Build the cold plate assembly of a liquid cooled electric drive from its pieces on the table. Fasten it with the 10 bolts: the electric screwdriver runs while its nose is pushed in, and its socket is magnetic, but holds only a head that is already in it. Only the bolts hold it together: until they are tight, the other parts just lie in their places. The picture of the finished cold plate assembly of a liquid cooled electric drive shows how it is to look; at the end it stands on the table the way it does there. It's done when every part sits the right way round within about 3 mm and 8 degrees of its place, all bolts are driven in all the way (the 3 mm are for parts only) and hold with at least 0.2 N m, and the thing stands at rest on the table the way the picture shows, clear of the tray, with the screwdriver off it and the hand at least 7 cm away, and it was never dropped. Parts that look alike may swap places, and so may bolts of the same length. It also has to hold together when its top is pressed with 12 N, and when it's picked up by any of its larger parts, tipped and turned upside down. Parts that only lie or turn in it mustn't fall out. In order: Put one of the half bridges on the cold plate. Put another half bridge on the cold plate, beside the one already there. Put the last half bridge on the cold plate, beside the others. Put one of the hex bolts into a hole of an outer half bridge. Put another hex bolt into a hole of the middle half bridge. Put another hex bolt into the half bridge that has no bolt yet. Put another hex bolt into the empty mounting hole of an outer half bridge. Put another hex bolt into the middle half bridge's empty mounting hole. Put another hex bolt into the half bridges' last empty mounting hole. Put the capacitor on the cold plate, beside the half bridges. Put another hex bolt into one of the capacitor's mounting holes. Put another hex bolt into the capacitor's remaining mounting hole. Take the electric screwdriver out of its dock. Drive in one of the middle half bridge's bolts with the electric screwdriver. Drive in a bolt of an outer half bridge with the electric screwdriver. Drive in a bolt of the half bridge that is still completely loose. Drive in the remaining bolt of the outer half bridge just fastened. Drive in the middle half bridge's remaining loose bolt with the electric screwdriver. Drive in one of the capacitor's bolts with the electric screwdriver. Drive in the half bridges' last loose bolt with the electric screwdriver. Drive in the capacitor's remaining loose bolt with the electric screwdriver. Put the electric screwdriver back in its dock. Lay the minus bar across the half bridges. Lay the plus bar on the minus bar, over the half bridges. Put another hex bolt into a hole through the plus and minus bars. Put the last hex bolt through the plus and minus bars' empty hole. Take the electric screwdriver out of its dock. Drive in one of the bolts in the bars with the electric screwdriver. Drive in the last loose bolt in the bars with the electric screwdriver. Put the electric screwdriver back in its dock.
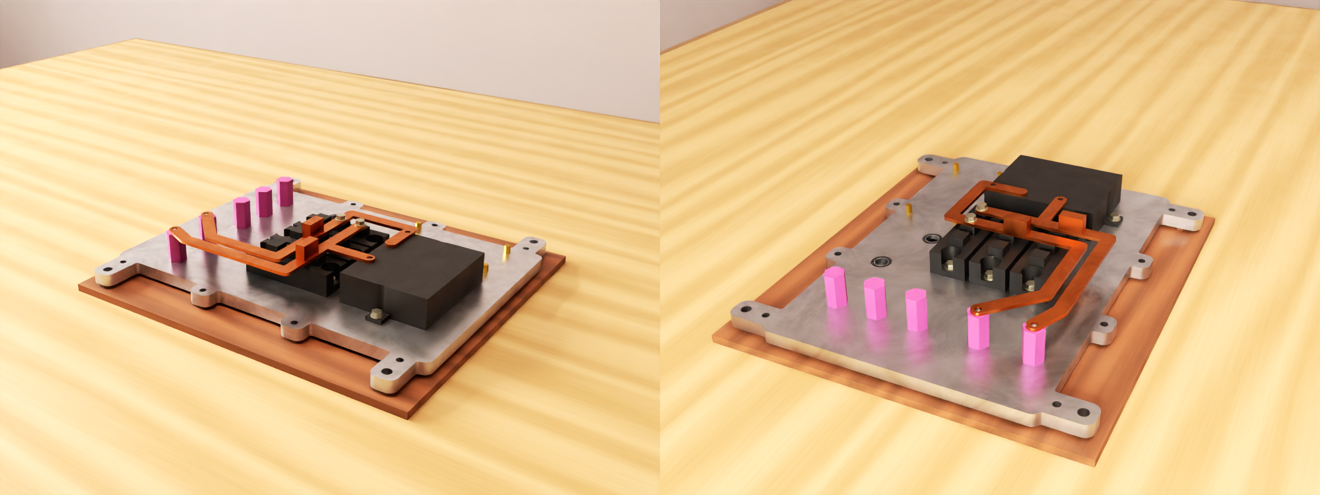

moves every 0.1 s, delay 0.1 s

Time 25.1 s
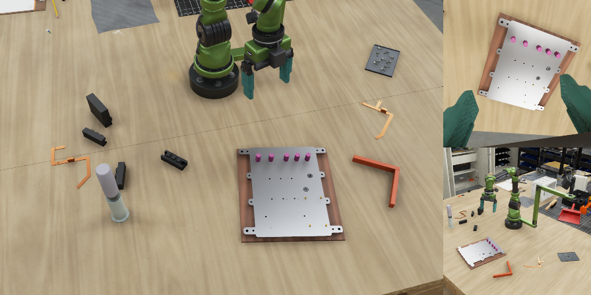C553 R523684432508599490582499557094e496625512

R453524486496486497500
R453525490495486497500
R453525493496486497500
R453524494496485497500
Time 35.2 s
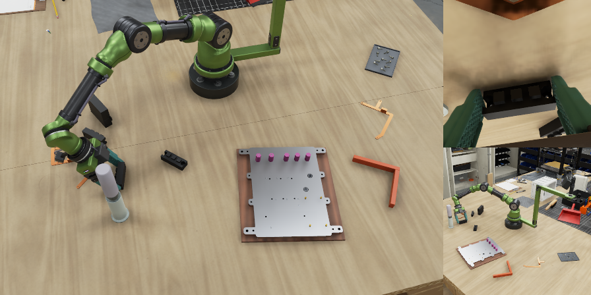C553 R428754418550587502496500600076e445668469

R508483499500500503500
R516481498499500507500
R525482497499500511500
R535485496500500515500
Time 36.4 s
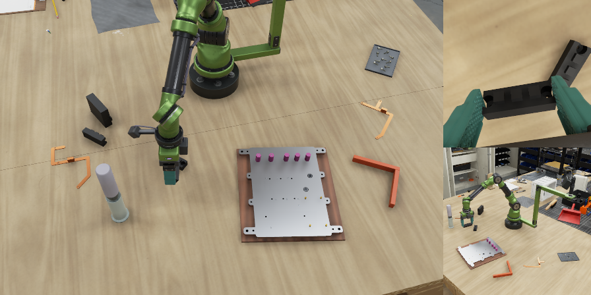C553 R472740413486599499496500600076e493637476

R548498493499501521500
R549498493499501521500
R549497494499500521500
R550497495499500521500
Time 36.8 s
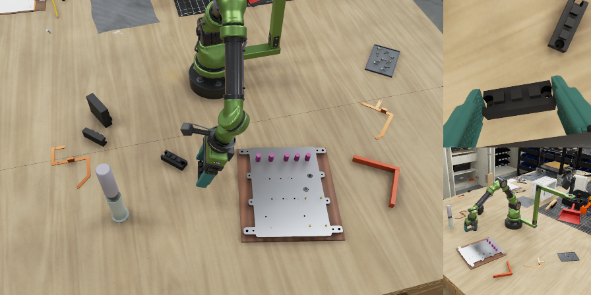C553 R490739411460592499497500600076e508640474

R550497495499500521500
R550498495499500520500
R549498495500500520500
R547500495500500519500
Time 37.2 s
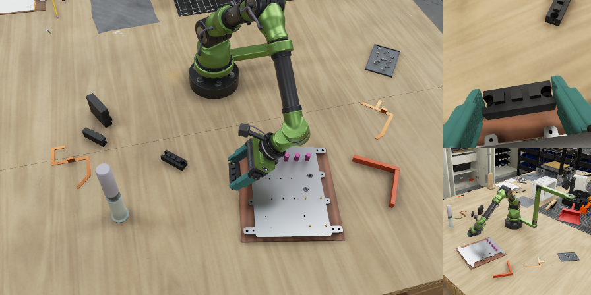C553 R511737409434575498497500600076e528651471

R542502496499500518500
R534506497499500514500
R526510498500500511500
R516512499500500507500
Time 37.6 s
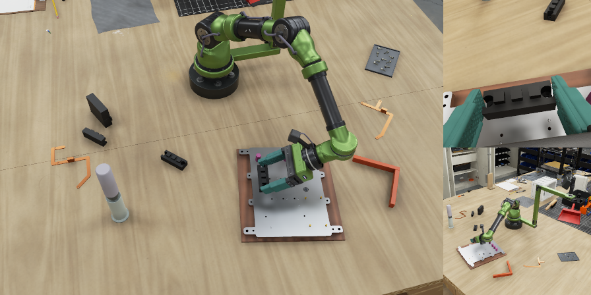C553 R529738407417556497497500600076e545670469

R508512500500500503500
R503509499
R501506499500500500500
R500503500
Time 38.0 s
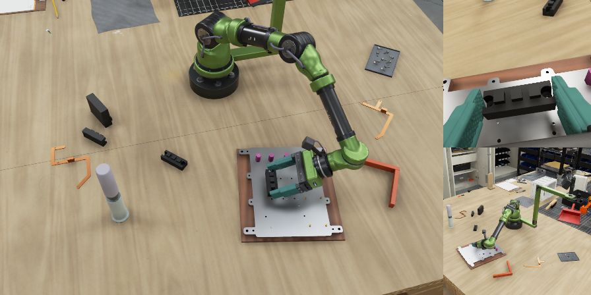C553 R534743406413550498497500600076e549679468

hold
hold
hold
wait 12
R500502500
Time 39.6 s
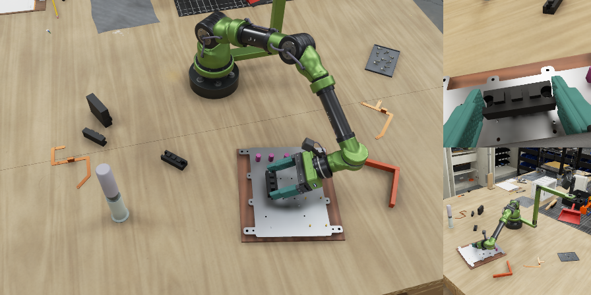C553 R534744406413550498497500600076e549679468

R500505501
R500508501
R500509501
R500507501
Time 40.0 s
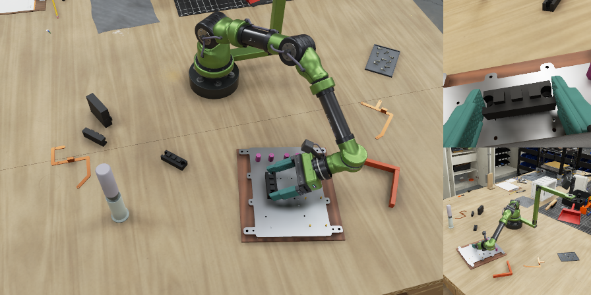C553 R534746407413550497497500600076e549680468

R500505501
R500504500
R500503500
R501502499
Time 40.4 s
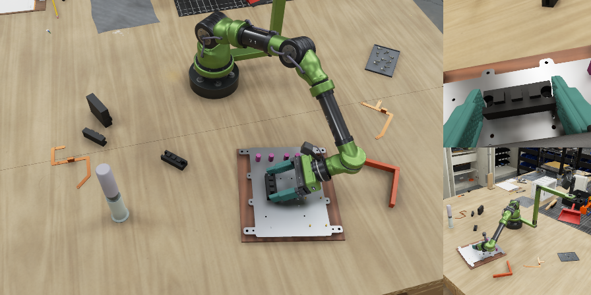C553 R534748407413550497497500600076e550682467

R501502499
hold
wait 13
R501502499499500500514
R501502499499500500509
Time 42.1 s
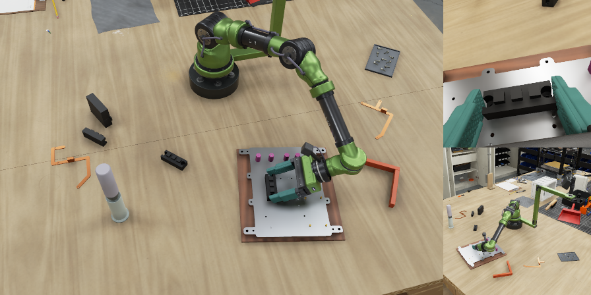C553 R534748407413549498498500600076e550683467

hold
hold
hold
hold
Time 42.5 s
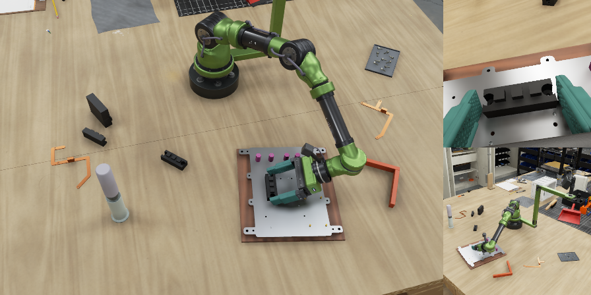C553 R535749406413549497497500600085e550683467

hold
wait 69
R500498500
R501495501
R499490501500500498500
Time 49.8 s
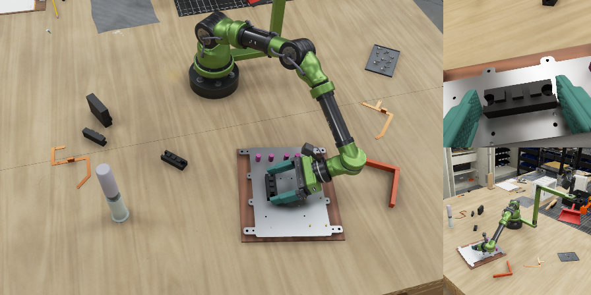C553 R535748407413550497497501600085e550682467

R496486501501500496504
R490485503501500492500
R484485505501500486503
R478488507501499479500
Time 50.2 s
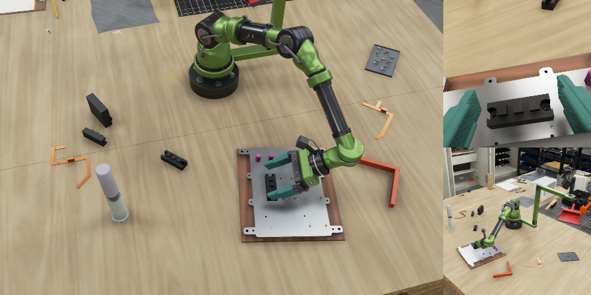C553 R531742408420560498497500600089e544669469

R476492509501498472500
R474497511502496468500
R472500512503494466505
R470501513505490466500
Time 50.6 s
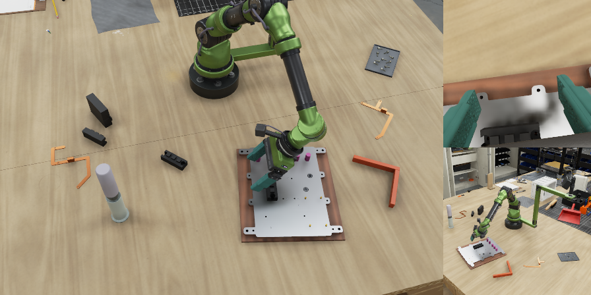C553 R521740412449586496492500600088e528650472

R469501513505486469500
R466500513505482475500
R462500513505478481500
R457501515505475487500
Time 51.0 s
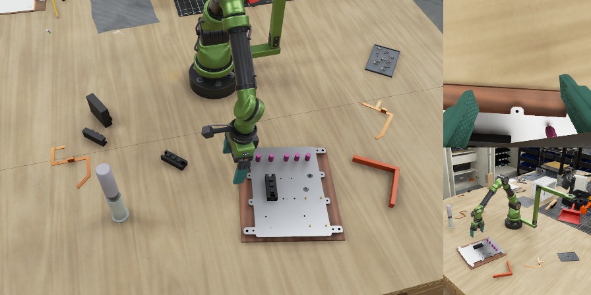C553 R505740418493600497465500594093e499635480

R453501517504474493500
R451502518502473497500
R451505518501474499500
R454508517501476500500
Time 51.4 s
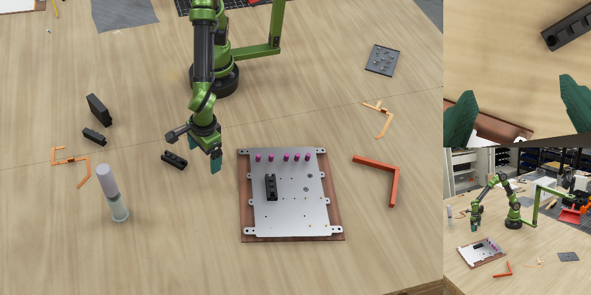C553 R484742426501600500432501574093e488633485

R458510515500480501500
R465510512500485501500
R473510509500489501500
R482508505500493500500e487503499
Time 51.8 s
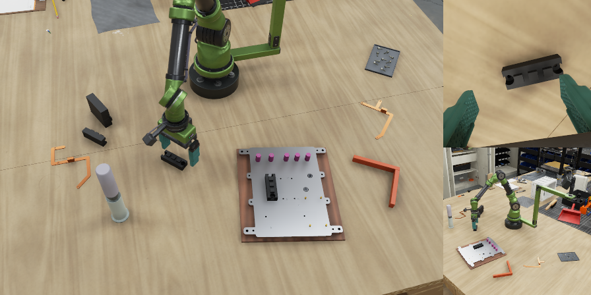C553 R469746431500600500417500555093e481634485

R491506503
R496504501
hold
hold
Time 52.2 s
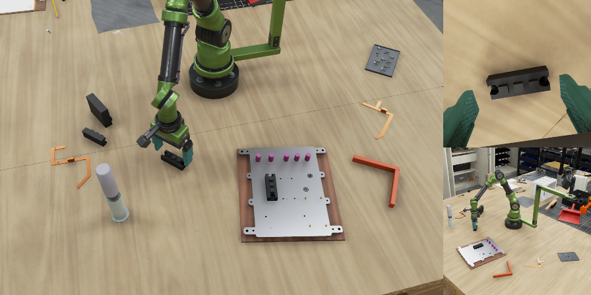C553 R467748432500600500415500553093e479634485

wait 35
R500502500
R500504500e494502499
R500508501
R500512501e490505495
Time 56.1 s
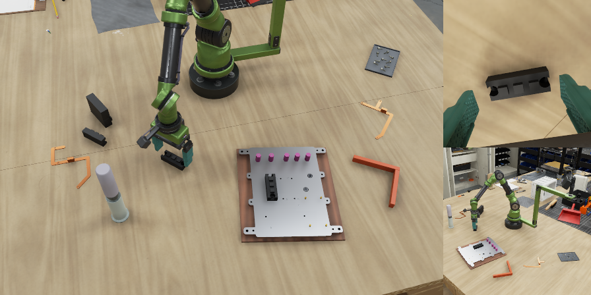C553 R466749432500600500416500554093e477635484

R500514501500499500500
R499513501e490506494
R500511501
R500507501e493504497
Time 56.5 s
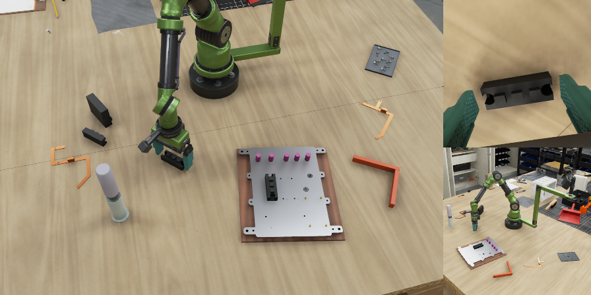C553 R466755433500600500415500553093e473637481

R500504500
hold
hold
hold
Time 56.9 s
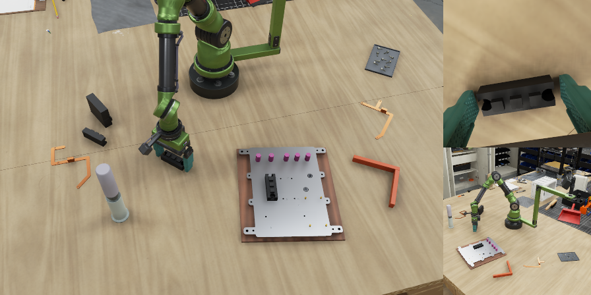C553 R466756433500600500415500553093e472638481

hold
hold
R500500499500500500460
R500500500500500500460
R500500500500500500460
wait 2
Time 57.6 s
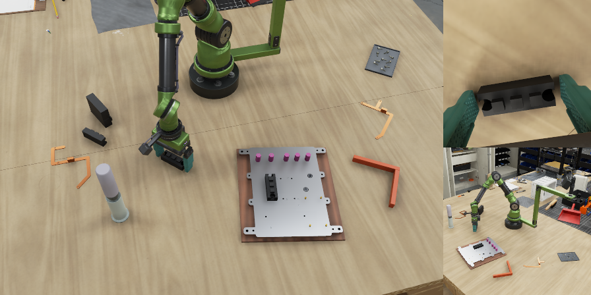C553 R466756432500600500415500553081e472638481

R500500500500500500460
R500500500500500500490
R500500500500500500490
R500500500500500500490
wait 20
R500499500
R500496500
R501491500
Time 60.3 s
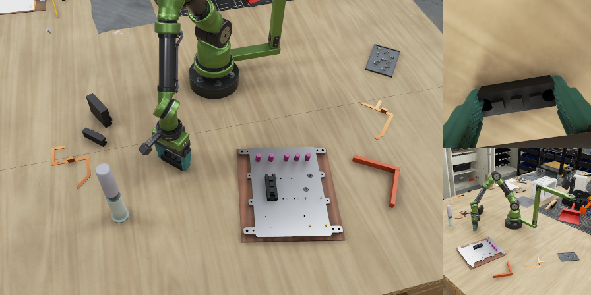C553 R466755433500600500415500553077e472638482

R505486499500502500500
R511482497500504500500
R519478494501507500500
R527478491501510500500
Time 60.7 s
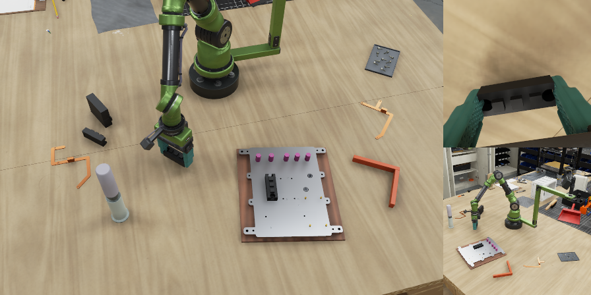C553 R471748431500600500418500558077e476635485

R537482488500513500500
R544486486500516500500
R548490485500518500500
R550492484500518500500
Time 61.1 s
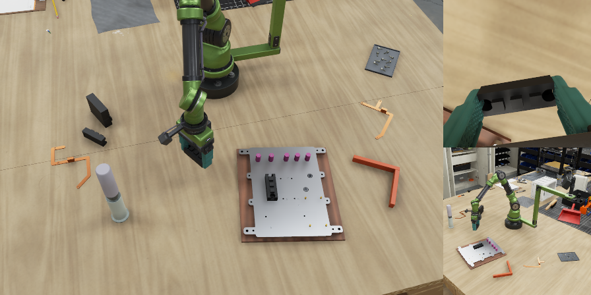C553 R486742426500600501431499573077e482633485

R551494483500518500500
R551495481500519499500
R551496482499519499500
R551498482499519500500
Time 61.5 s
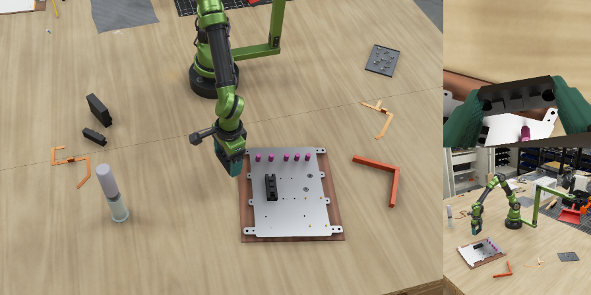C553 R508739418500600501454499589077e491635480

R551499482500519500500
R549502483500518499500
R545505485499517499500
R540507487499515500500
